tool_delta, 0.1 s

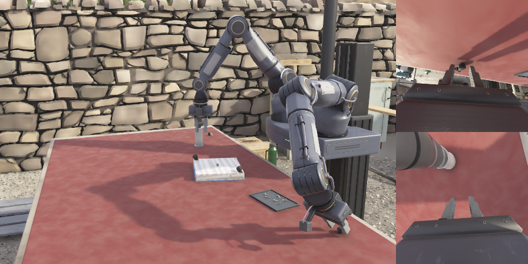R 9 421 1782, 0 100 0, 97 0 -23, 32. L 382 506 953, 52 76 39, -60 -1 80, 35. Base. Camera 531, 0 24 97, 100 2 0

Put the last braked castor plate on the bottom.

R500500500 L500500509500500500494 B500500500
